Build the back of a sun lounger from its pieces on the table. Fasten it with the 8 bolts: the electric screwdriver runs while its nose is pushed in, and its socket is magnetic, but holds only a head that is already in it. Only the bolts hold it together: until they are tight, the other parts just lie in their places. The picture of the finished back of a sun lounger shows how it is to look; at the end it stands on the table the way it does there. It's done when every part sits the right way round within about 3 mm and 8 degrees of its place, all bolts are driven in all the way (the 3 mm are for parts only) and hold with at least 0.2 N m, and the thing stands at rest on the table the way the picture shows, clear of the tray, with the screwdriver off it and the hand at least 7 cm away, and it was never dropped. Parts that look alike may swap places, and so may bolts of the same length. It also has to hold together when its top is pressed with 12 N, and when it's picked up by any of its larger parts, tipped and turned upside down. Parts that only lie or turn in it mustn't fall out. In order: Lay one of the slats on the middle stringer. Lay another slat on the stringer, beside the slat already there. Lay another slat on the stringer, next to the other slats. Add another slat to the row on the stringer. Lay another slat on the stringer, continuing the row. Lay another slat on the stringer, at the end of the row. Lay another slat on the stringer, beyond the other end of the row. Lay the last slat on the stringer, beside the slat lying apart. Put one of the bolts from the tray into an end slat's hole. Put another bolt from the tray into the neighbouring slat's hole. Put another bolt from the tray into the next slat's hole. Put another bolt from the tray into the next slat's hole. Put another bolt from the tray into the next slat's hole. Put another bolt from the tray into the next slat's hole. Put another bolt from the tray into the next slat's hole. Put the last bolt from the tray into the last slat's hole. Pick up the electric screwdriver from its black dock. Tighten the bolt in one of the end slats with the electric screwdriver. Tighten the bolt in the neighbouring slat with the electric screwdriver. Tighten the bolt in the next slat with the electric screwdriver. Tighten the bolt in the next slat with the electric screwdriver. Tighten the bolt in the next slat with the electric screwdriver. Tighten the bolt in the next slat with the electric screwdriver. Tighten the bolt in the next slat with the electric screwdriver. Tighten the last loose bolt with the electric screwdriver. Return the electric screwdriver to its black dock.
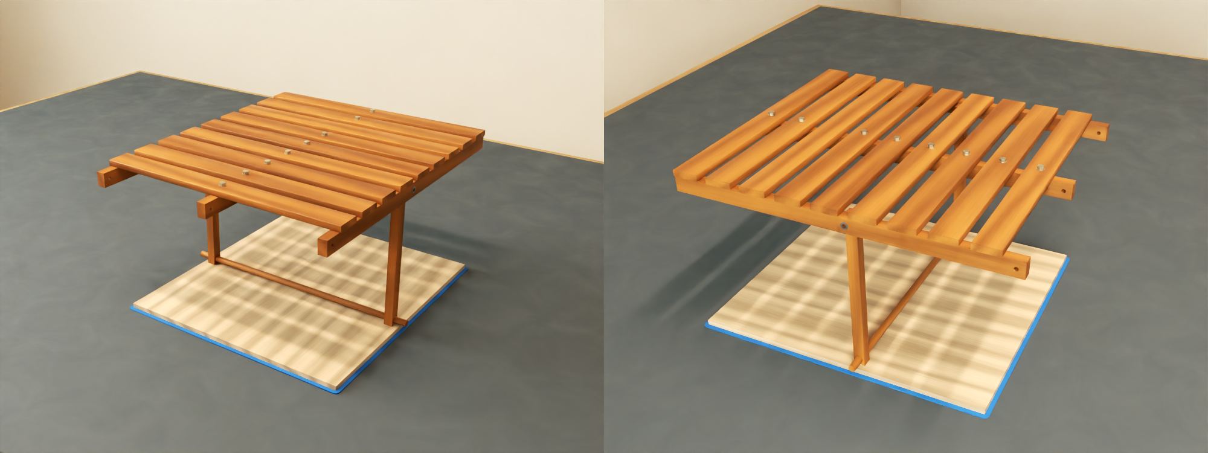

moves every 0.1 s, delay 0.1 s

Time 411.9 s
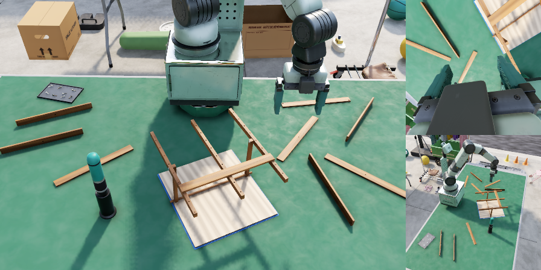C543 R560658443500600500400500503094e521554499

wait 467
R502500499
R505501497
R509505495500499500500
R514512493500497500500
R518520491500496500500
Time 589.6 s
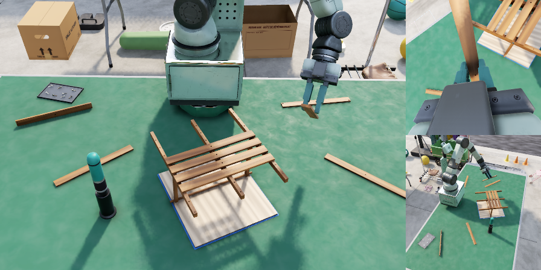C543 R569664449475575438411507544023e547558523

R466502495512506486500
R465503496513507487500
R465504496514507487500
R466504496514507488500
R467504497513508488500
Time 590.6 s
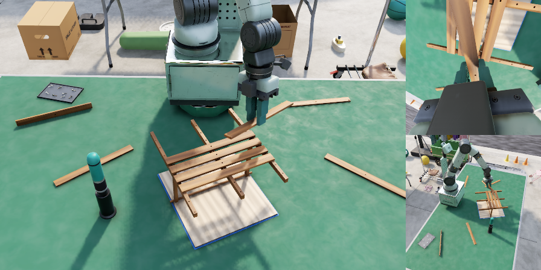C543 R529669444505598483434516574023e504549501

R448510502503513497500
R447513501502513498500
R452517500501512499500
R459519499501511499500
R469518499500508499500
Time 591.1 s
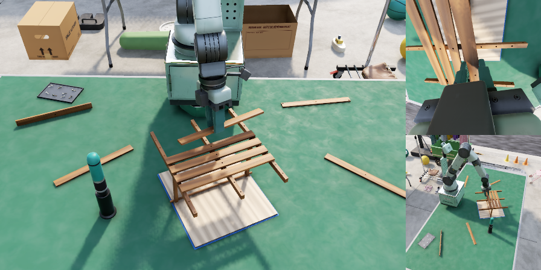C543 R506675444507599485452516586023e494550498

R480513499500504500500
R489508499500502500500
R496503499
R499501500
hold
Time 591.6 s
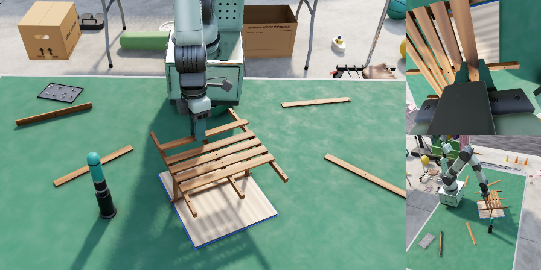C543 R496681444507599485459516590023e488553493

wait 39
R500501500
R501502500
R501503499501500501500
R500504499
R500505499
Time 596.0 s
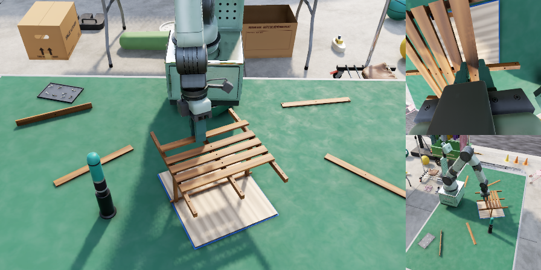C543 R496683444506599486459515590023e489554492

R500505500
R501504500
R500502500500500500514
R500500500500500500507
R500500500
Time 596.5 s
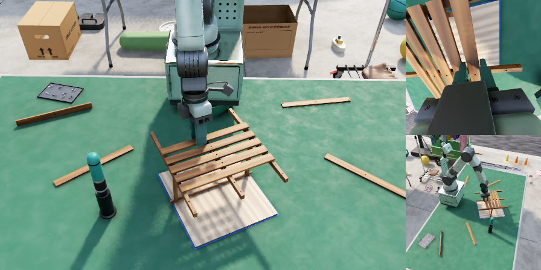C543 R496684444506599486459515590034e489555491

hold
hold
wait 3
R500500499
R500500498
R501500498
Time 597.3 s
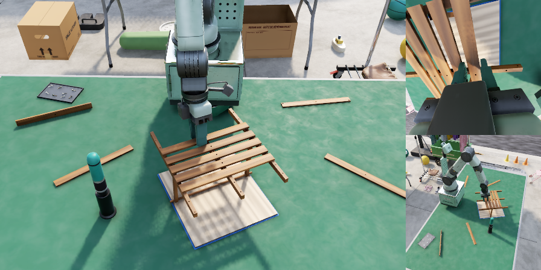C543 R496684443506599486459515590030e489555490

R501500498
R500500497
R500500497
R500500498
hold
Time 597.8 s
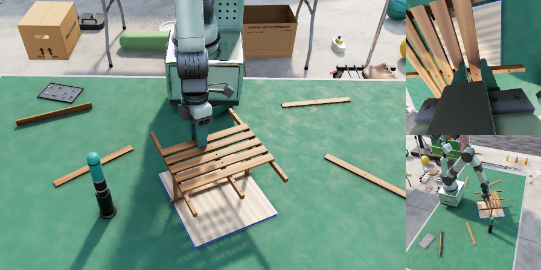C543 R497684442506599486459515590030e490555490

hold
hold
R500500501
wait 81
R500499500
R500496500
R499492501
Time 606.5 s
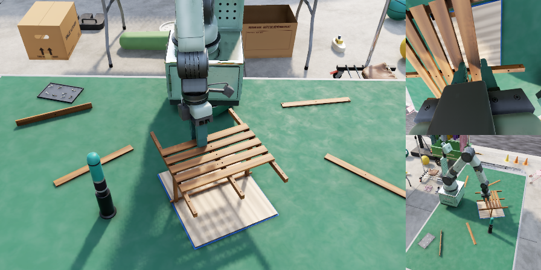C543 R497684442506599486459515590030e490555491

R495485503
R488478506
R477476509501500500500e485487525
R467479513501500500508
R456488515502500500500
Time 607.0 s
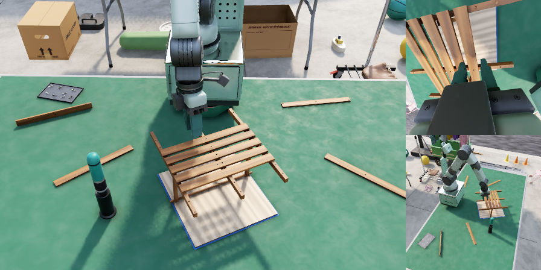C543 R490674445506599487459514590030e484549501

R450497516
R447505517502501501500
R447510519
R449512518501500501500
R448512517501500501500
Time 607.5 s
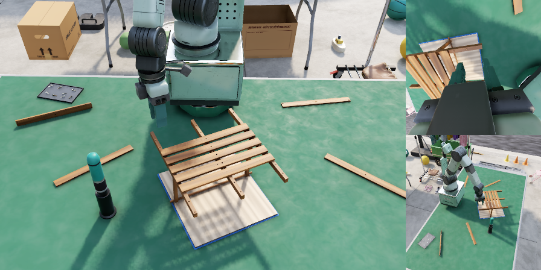C543 R463675454505599489460512591038e471550505

R450513517502500501500
R449516520502501501500
R451516521
R450515522501501501500
R451515522502500501500
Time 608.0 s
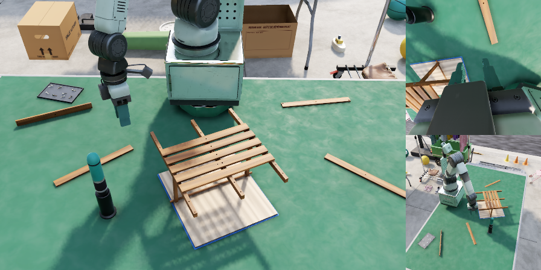C543 R437683464504600491460510591038e455556506

R454515523502500501500
R453517525e468515510
R454517526501501501500
R455518527502501501500
R457518527
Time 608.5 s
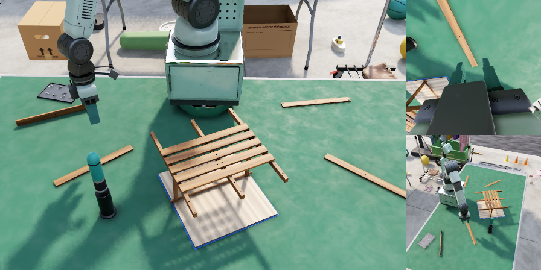C543 R414690475503600494461507592038e442562509

R456518529501500501500
R457517529501500502500
R457518531502500502500
R458519532
R459518533501501501500
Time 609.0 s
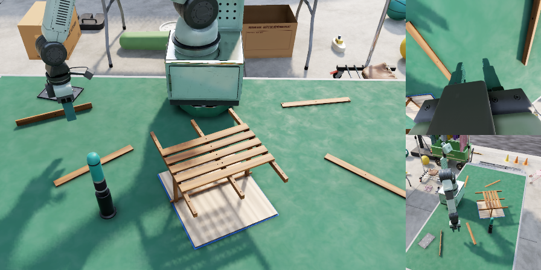C543 R391700490501600497461504592038e428573516

R460518535502501501500e476524522
R462517535
R464517537
R468515532501500501500
R472514527
